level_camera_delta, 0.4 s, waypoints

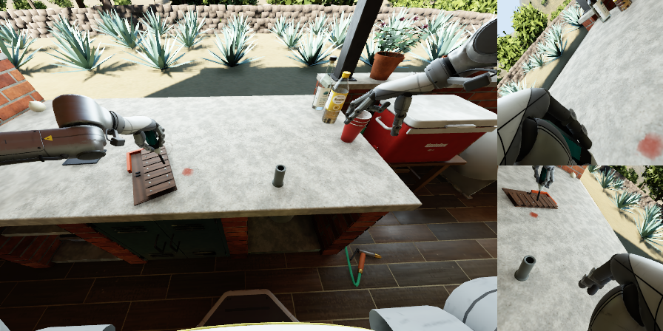R 357 267 420, 0 100 0, -79 0 61, 104, tips 9 -10 133, 26 112 135, 7 112 136, -11 43 71. L -342 387 476, -8 98 19, -50 12 -86, 21, tips 16 -32 133, 25 -64 135, 7 -75 136, -12 -66 131. Base. Camera 548, 0 72 69, 100 0 0

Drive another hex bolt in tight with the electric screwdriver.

R500500500500500500499t500500501i500500500m500500500r500500499 L496500506486500491485t498475491i499504499m499517494r500505498 B500500500
